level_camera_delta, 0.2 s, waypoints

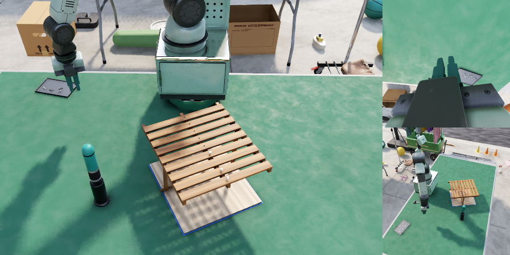R -404 756 1019, -3 100 7, -94 0 -34, 11. Camera 910, 0 68 73, 100 0 0

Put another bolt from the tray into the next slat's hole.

R483511534499481500500
